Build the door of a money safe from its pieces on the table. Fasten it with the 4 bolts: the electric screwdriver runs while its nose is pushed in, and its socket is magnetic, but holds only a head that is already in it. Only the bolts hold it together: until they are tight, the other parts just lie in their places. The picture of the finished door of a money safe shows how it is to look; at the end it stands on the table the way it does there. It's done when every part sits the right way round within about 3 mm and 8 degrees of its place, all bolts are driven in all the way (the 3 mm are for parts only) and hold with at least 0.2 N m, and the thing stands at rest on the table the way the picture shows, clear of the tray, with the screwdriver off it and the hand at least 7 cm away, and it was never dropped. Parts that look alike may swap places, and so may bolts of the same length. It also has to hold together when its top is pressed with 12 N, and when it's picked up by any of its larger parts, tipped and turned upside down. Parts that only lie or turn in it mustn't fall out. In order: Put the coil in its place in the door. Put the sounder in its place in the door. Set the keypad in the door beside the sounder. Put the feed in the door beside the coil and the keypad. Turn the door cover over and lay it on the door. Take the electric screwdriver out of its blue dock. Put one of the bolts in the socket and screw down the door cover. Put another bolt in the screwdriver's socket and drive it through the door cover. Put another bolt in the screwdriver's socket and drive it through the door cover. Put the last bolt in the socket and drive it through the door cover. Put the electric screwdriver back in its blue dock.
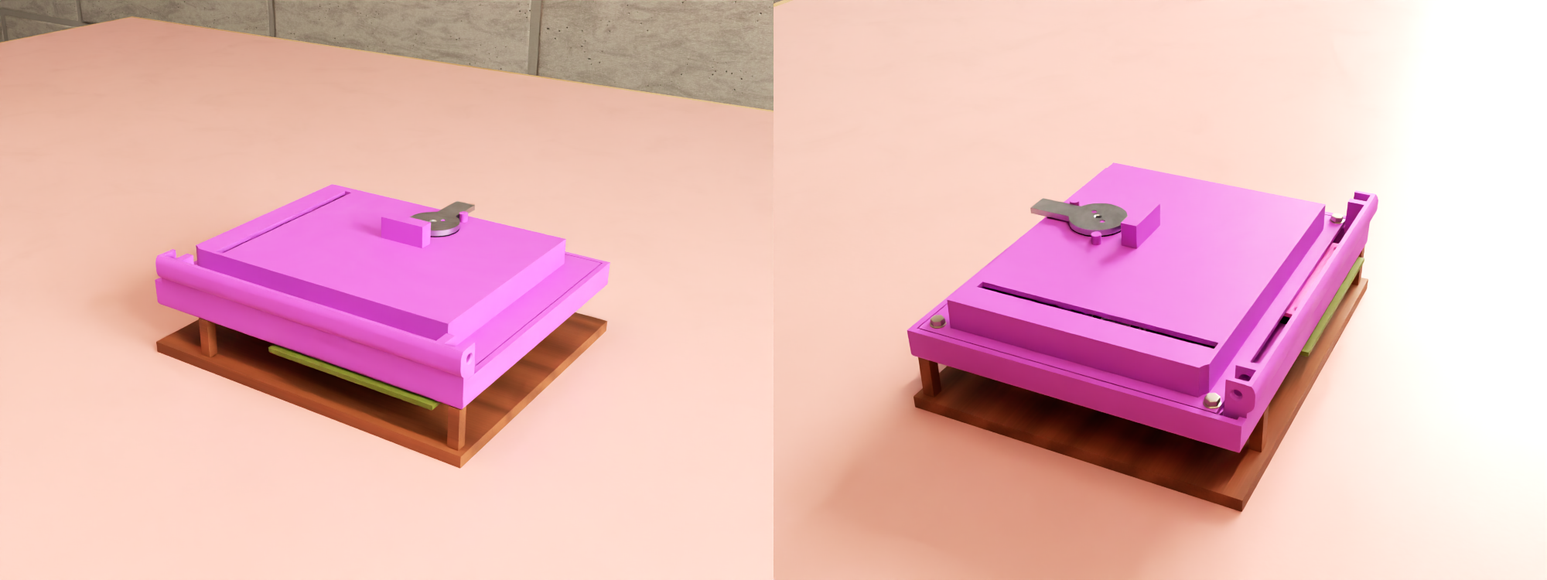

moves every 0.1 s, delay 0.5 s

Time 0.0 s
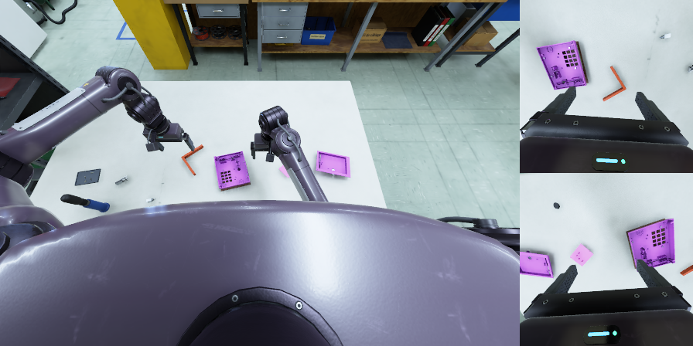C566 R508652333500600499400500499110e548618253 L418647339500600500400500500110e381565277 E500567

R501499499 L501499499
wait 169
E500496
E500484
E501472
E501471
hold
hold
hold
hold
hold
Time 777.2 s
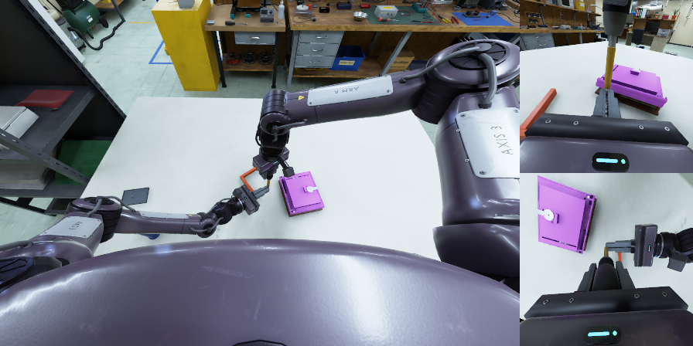C560 R507638329499600502418500443034e573538310 L507668328580521556557500418001e403598275 E500560

R500501499500488500500
R500501499500488500500
R501501498501488500500e497496500
R501500498501488500500
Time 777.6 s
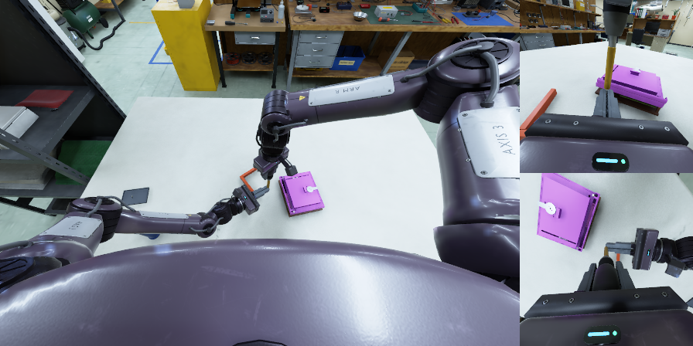C560 R507638329498600502427500432034e573537309 L507668328580521556557500418001e403598275 E500560

R501500498500488500500
R500501499500487500500
R500500499500487500500
R500499499500488500500
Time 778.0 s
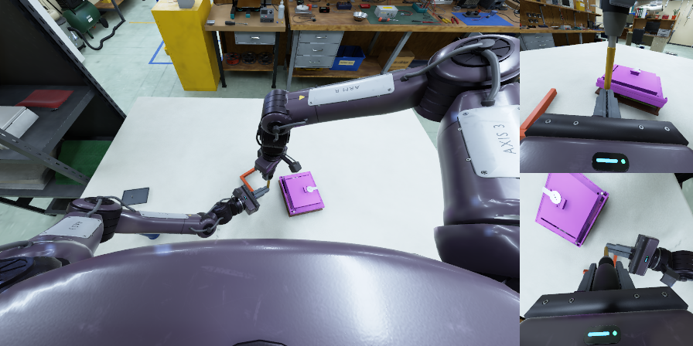C560 R507638328498600502440500420034e573536309 L507668328580521556557500418001e403598275 E500560

R500500499500489500500
R500500498501489500500
R501499498501489500500
R501499499500488500500e496495500
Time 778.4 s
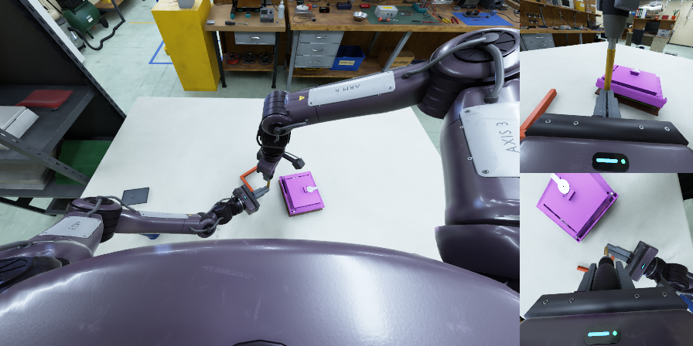C560 R507638328498600501454500411034e572535309 L507668328580521556557501418001e403598275 E500560

R501499499500488500500
R500499499500488500500
R501499499500488500500
R501499499500488500500
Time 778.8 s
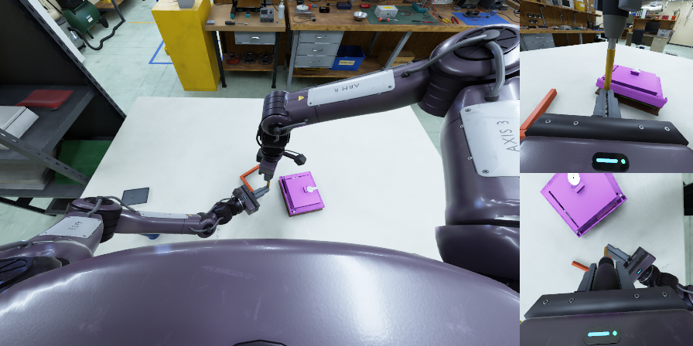C560 R507638328497600501472501404034e572534309 L507668328580521556557500418002e403598275 E500560

R501499499501488500500
R501499499501488500500
R500499499500489500500
R500499499500488500500
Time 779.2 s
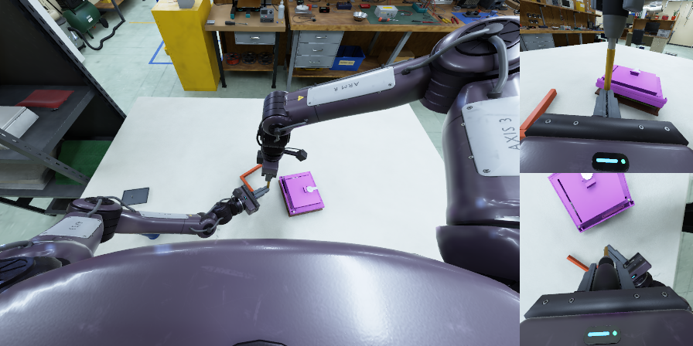C560 R507638328497600500491500400034e571532309 L507668328580521556557500418001e403598275 E500560

R500499499501489500500
R501499499501492500500
R501499499501495500500e496496500
hold
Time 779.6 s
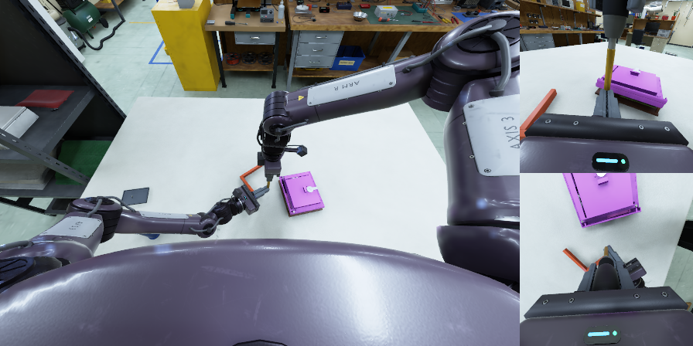C560 R507638328497600500509500400034e570531309 L507668328580521556557501418001e403598275 E500560

hold
hold
hold
hold
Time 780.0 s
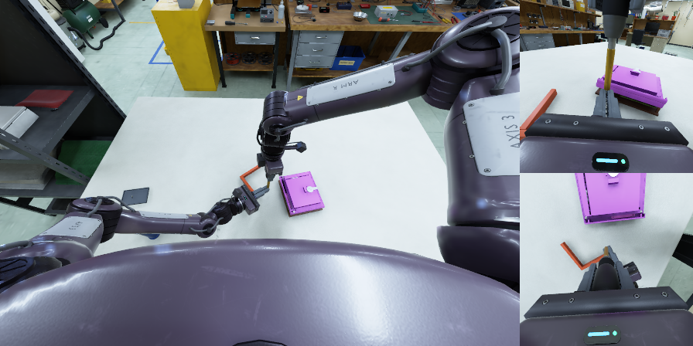C560 R507639328497600499522500402034e570530309 L507668328580521556557500418002e403598275 E500560

hold
hold
hold
hold
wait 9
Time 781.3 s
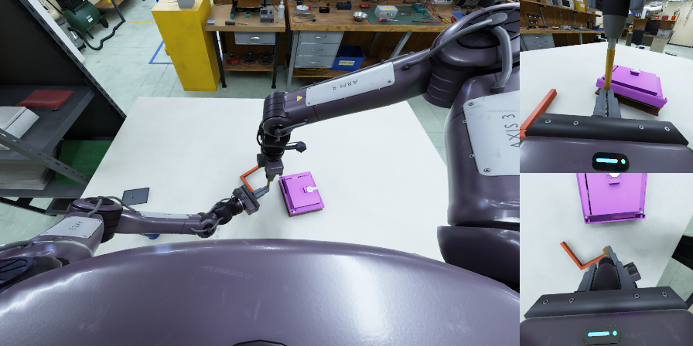C560 R507639328497600500522500402034e569529309 L507668328580521556557500418002e403598275 E500560

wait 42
L500499499500500500514
L500499499500500500508
hold
hold
hold
hold
hold
hold
hold
hold
hold
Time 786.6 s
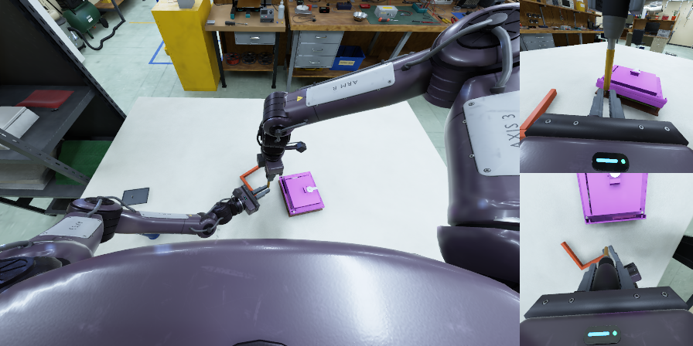C560 R507639328497600500522501402034e569529309 L507668328580521556557500418009e403598275 E500560

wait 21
R501497499
R501496499
R501493499 L501499499
R503489499500502500500 L502499499
R509488503500506500500 L507498500499500502500
R516491507500511500500 L513497503497500505500
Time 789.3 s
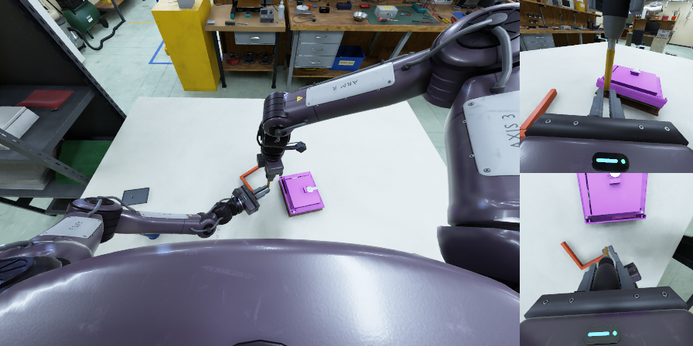C560 R507639328497600500522501402034e569529309 L507668328580521556557500418009e403598275 E500560

R525495511499518500500 L523495507494500508500
R533498514500525500500 L532493510492500511500
R538501517500528500500 L538492510491500513500
R540502518500529499500e522505492 L539491510491500513500
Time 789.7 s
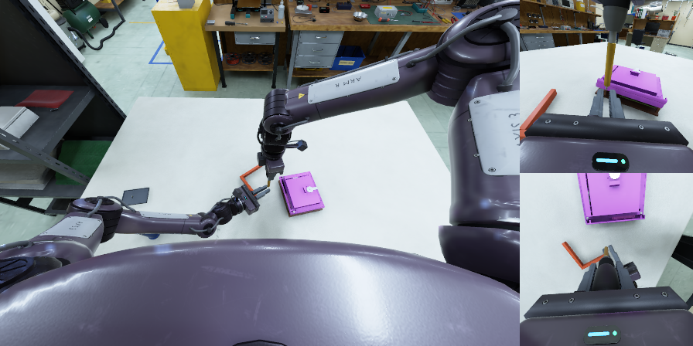C560 R508636329497600500519501402034e572528308 L508668328580521556557500418009e403598276 E500560

R542502519500531499500 L538490510491500513500
R543501520500532500500 L535491511491500513500e532489526
R542501519500532500500 L531494510492500511500
R540502518501531499500 L527500508494500509500
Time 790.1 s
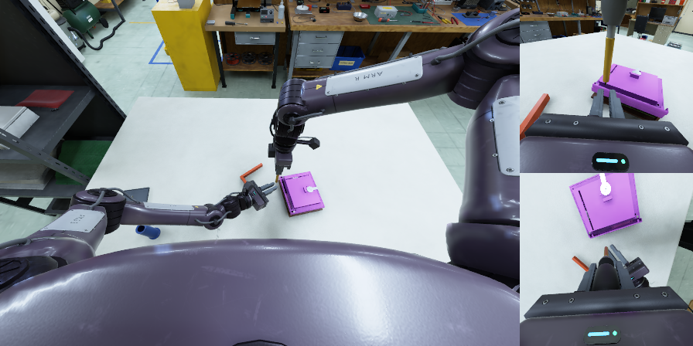C560 R520634334497600501489500401034e582529305 L519666332576537553557500418009e408595283 E500560

R536503517501528499500 L520506506496500506500
R531504515500524500500 L513509506
R523507511500518500500e504507499 L508511505
R515509507501513500500 L507510504500500500500
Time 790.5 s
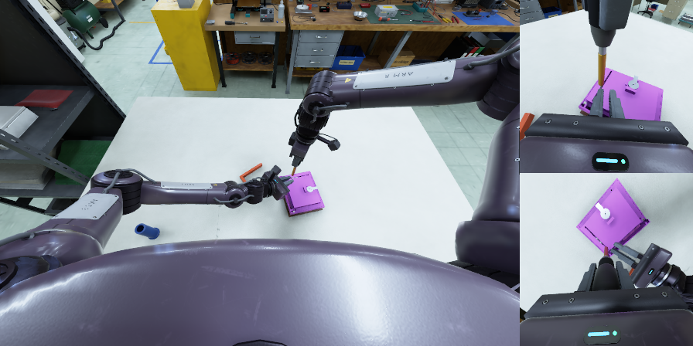C560 R538635343498600501444500417034e592532300 L535662337567557547557500418009e421591293 E500560

R507511503501507500500 L505508503
R503512500 L503505501
R500509498
R498505499 L499499499
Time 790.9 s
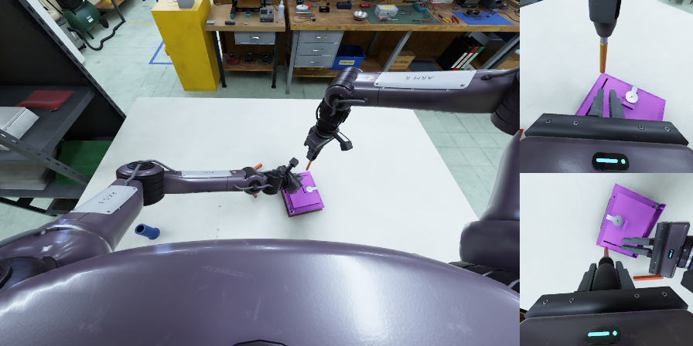C560 R553638351499600502416500446034e597536298 L543666340563564544557500418009e430592295 E500560

R498501499
hold
hold
hold
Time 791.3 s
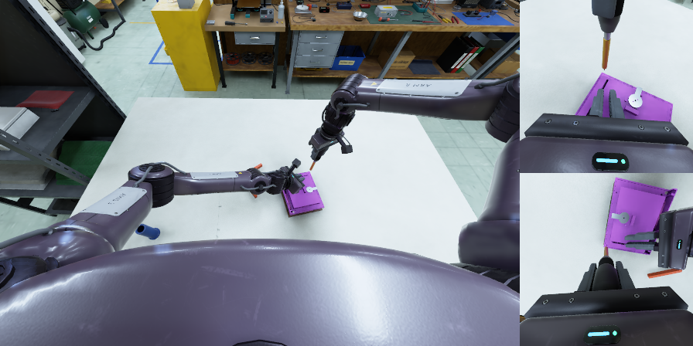C560 R557644352499600502411500454034e597539298 L545670342563564544557500418009e433594295 E500560

hold
hold
hold
hold
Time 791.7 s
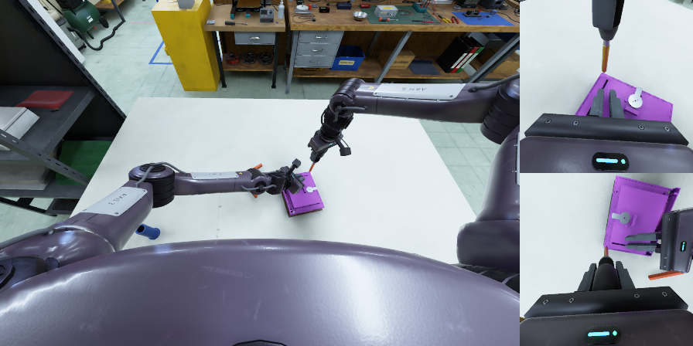C560 R557645352499600503411500454034e597539298 L545670342563564544557500418009e433594295 E500560

hold
hold
hold
hold
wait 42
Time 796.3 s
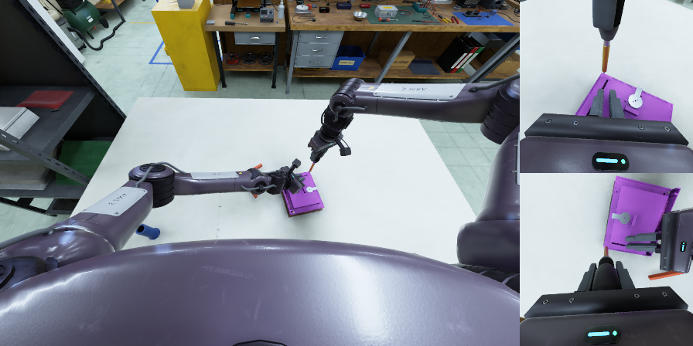C560 R557645352499600503411500454034e597539298 L545670342563564544557500418009e433594295 E500560

hold
hold
hold
hold
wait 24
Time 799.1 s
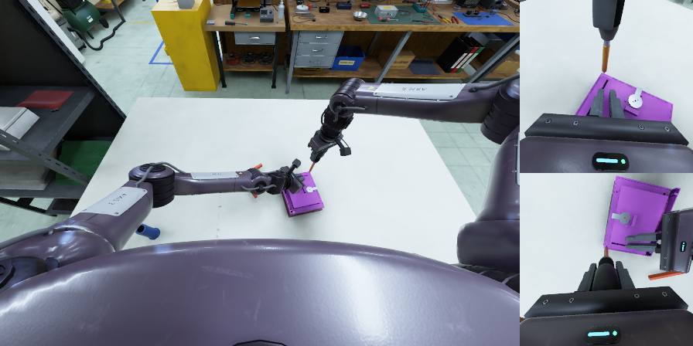C560 R557645352499600503411500454034e597539298 L545670342563564544557500418009e433594295 E500560

hold
hold
hold
hold
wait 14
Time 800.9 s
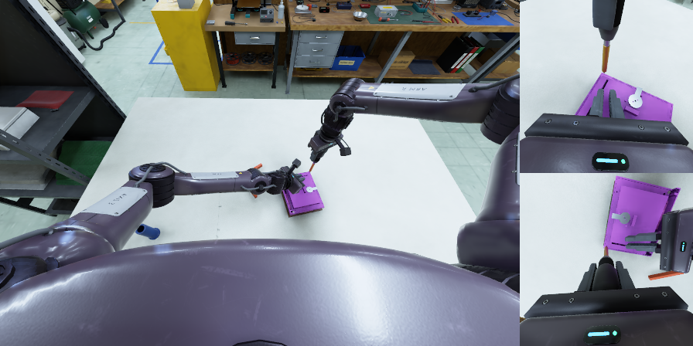C560 R557645352499600503411500454034e597539298 L545670342563564544557500418009e433594295 E500560

hold
hold
hold
hold
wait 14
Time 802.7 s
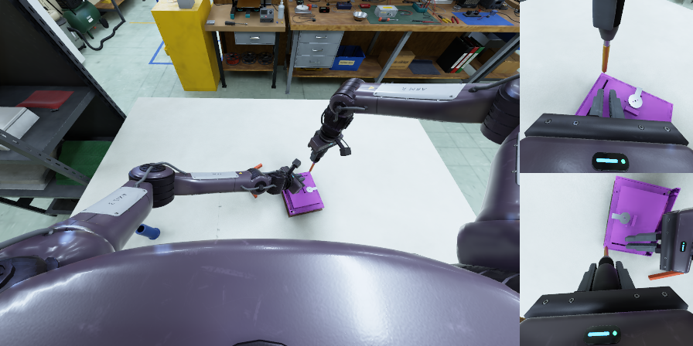C560 R557645352499600503411500454034e597539298 L545670342563564544557500418009e433594295 E500560

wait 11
R499499499
R498501499 L499500499
R498502499 L499501499
R498501499
R499501499499500500500 L499500499
R499502499 L499501499
R499502499
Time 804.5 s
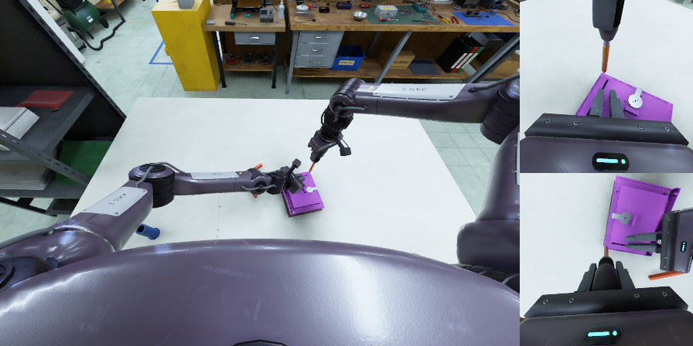C560 R556646353499600503411500454034e597540299 L545670342563564544557500418009e433594295 E500560

R499502499 L499500499
R499501499 L499500499
R499500498 L499501499
L500501499501500501500
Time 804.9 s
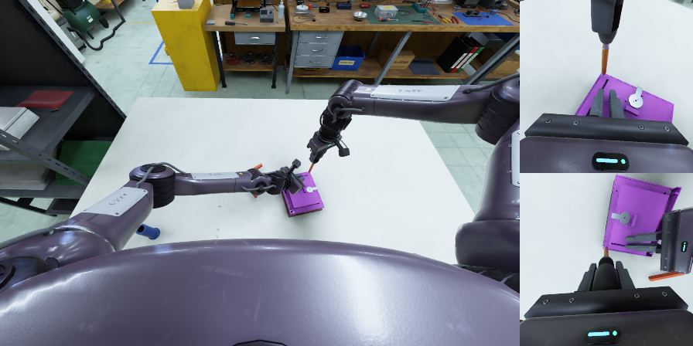C560 R556648353499600502411500453034e596541299 L545671342563564544557500418009e434594295 E500560

hold
R499499499 L499500499
R499499500 L499500500
L499500499
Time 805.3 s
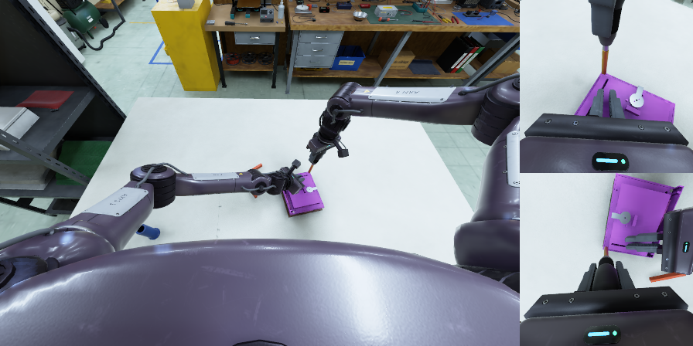C560 R556649353499600502411500454034e596541299 L545671342563564544557500418009e434594295 E500560

R500498499 L499500499
hold
R500498498
hold
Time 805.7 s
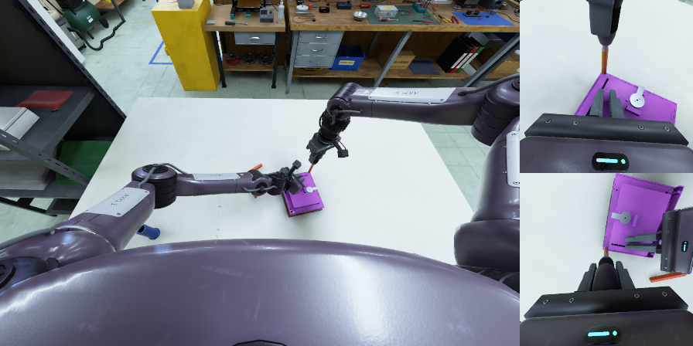C560 R556649353499600502411500454034e596542300 L545672342562565544557501418009e434594295 E500560

R499498498
hold
R498499498500500499500 L499500499
hold
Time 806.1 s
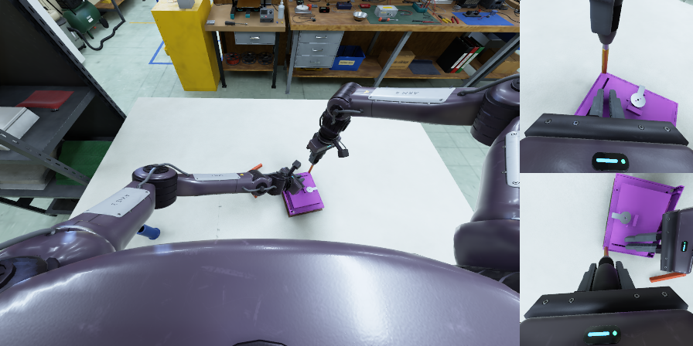C560 R556649353499600502411499453034e596542299 L545672342562565544557501418009e435594295 E500560

R499499499
hold
R499499499 L499500499
R499499499
hold
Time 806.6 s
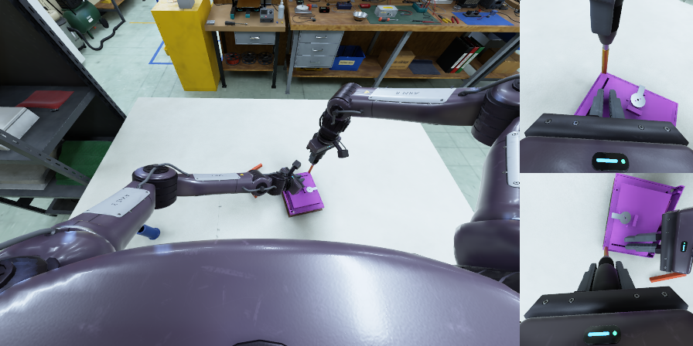C560 R556649353499600502411500454034e596542299 L545672342562565544557501418009e435594295 E500560

hold
hold
hold
hold
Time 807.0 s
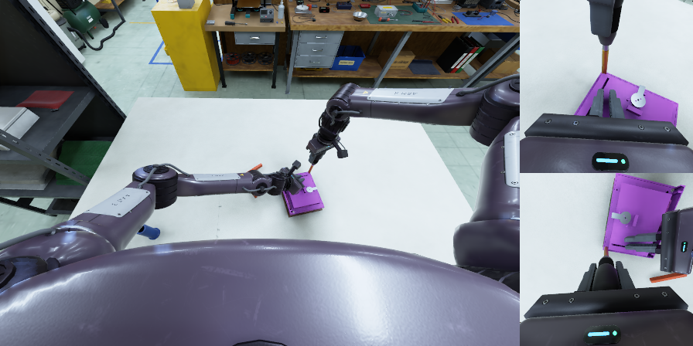C560 R556650353499600502411500454034e595542300 L545672342562564544557501418009e435594295 E500560

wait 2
R499499499
R499501499 L499502499
R499504499 L499504499
R499505499 L499506498
R500506499
R500505499 L498507499
hold
R500505499 L497508499
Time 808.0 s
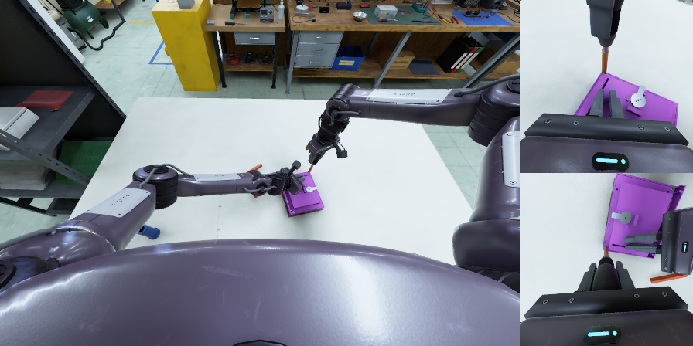C560 R556650353499600502411500454034e595542300 L546672343563564545557501418009e435595295 E500560

hold
hold
R500505498
hold
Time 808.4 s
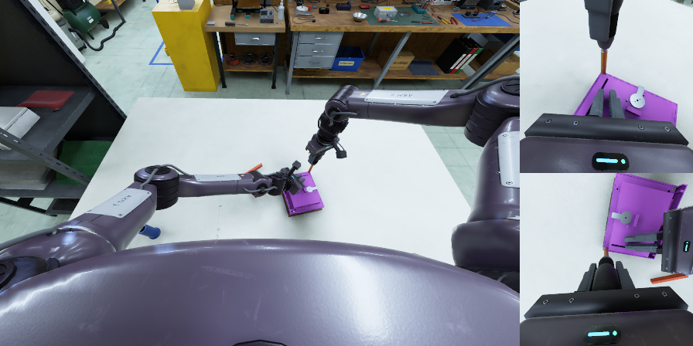C559 R556651354500600502411500454034e595543301 L546673343563563545557501418009e436595295 E500560

R500505499
hold
hold
R500506498
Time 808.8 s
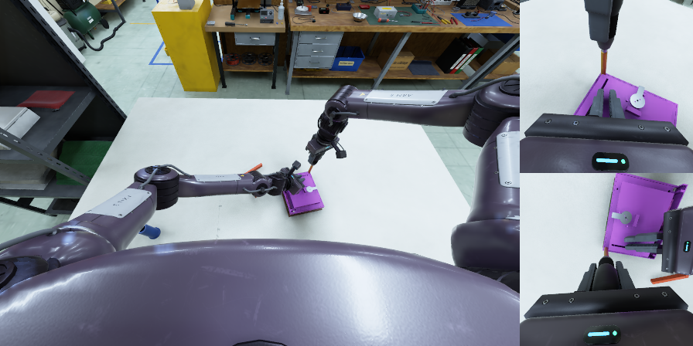C559 R556651354500600502411500454034e595543302 L546673343563563545557501418009e436595295 E500560

hold
hold
R500505499
L497509499
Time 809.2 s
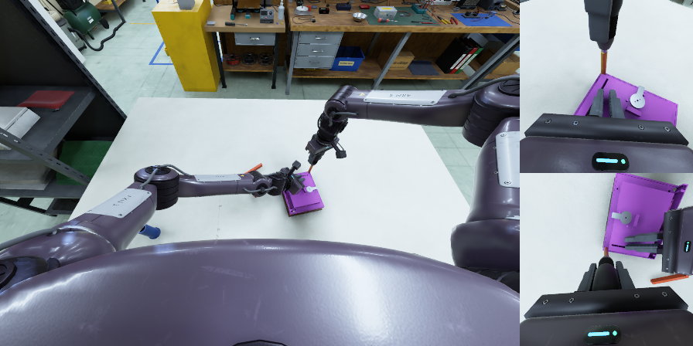C559 R556651354500600502411500453034e595543302 L546672343563563545557501418009e436595295 E500560

hold
L497508498
R500505498
hold
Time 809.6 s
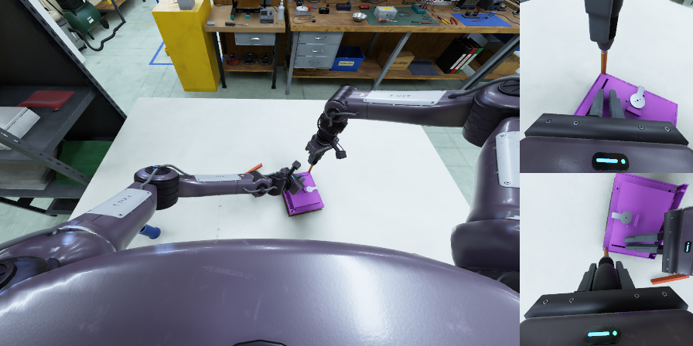C559 R556652354500600502411501453034e595544302 L546672343563563545557501418009e436595295 E500560

R500506499 L497509499
hold
hold
hold
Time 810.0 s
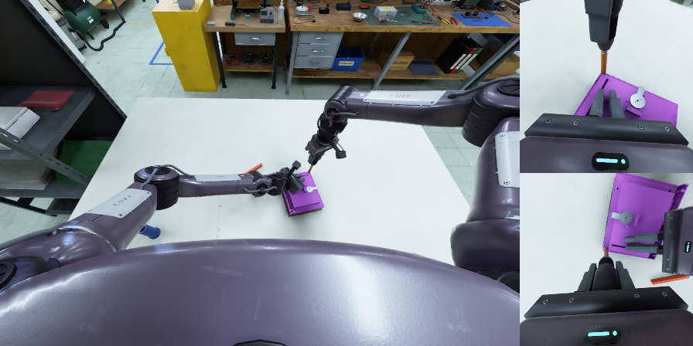C559 R556652354500600502411501453034e594544302 L546672343563563545557501418009e436595295 E500560

hold
hold
hold
hold
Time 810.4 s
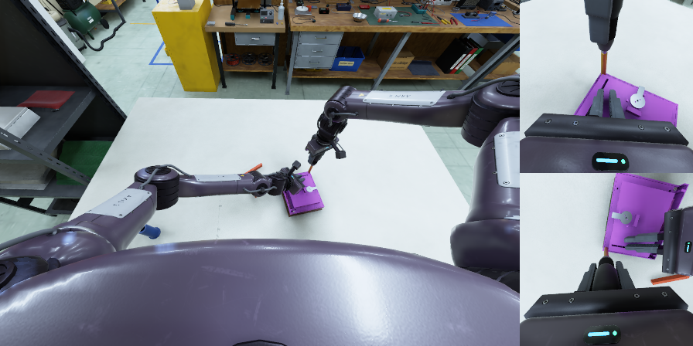C559 R556652354500600502411501453034e594544302 L546673344564563545557501418009e436595296 E500560

hold
R500506498
hold
hold
